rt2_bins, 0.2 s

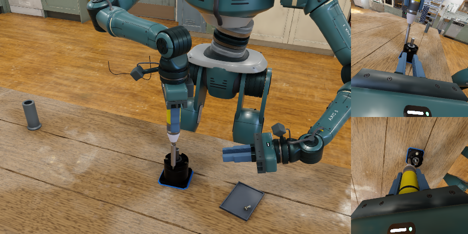R 499 5 209, 0 1 -100, -86 -50 0, 34. L 446 138 108, 25 -95 -20, -97 -26 0, 16. Base. Camera 1140 262 676, -78 -31 -55, -37 93 1

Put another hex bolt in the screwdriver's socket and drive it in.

0 128 128 130 128 128 128 203 128 128 128 128 128 128 217 128 128 128
